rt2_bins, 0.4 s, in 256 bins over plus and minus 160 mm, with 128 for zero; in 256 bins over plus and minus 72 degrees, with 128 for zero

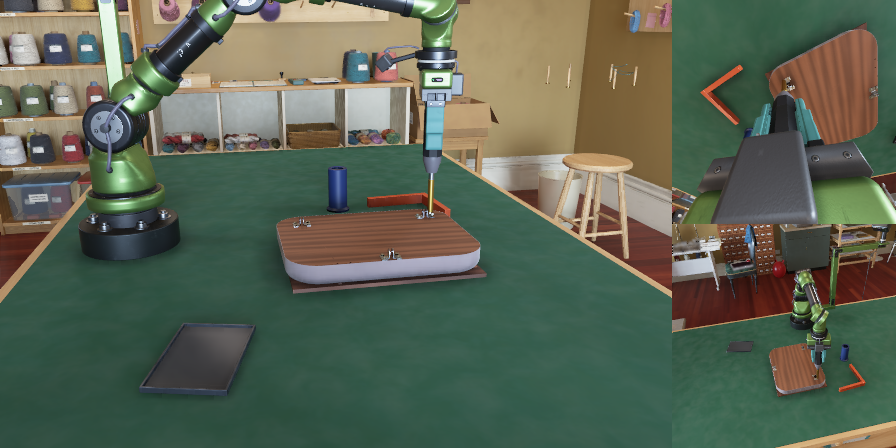R 536 -64 176, 0 0 -100, -25 -97 0, 32. Camera 200 -1078 375, 15 94 -32, 99 -16 -1

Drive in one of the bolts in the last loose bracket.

0 128 128 127 128 128 128 252
